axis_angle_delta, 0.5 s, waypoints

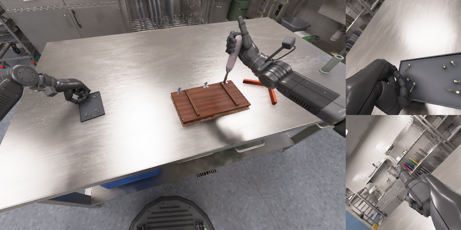R 674 -221 231, 34 94 6, 93 -34 15, 0, tips 67 94 80, 22 40 74, 5 36 71, -11 32 66, -28 42 73. L 609 368 0, -2 -2 -100, -81 58 0, 0, tips 17 -38 106, 19 -52 108, 6 -43 74, -10 -40 66, -21 -39 60. Base. Camera 156 -5 490, 58 -5 -81, -6 -100 1

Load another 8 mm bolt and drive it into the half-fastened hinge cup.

right position: 0.1 -0.1 -0.5; rotation: 0.95 0.18 -0.25 1.3; thumb: -0.3 0.1 0.0; index: 0.0 0.0 -0.5; middle: 0.0 0.2 -0.7; ring: -0.1 0.2 -0.6; little: 0.0 0.0 -0.2
left position: 0.0 0.0 -0.1; thumb: 0.0 -0.2 -0.1; index: 0.0 0.1 -0.1; middle: 0.0 0.0 -0.2; ring: 0.0 0.0 -0.2; little: 0.0 -0.1 -0.2
base: 0.0 0.0 0.0
